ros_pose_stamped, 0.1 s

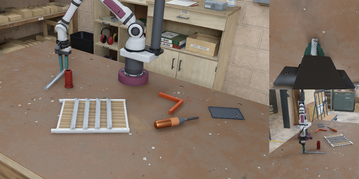R 172 -359 19, 1 0 -100, -34 94 0, 19. Camera 1260 738 690, -77 -44 -46, -52 85 6
pose: {position: {x: 0.1720, y: -0.3589, z: 0.0194}, orientation: {x: -0.173, y: 0.985, z: 0.002, w: 0.003}}
gripper: {position: 0.0189}

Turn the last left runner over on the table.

pose: {position: {x: 0.1721, y: -0.3589, z: 0.0134}, orientation: {x: -0.173, y: 0.985, z: 0.004, w: 0.000}}
gripper: {position: 0.0359}
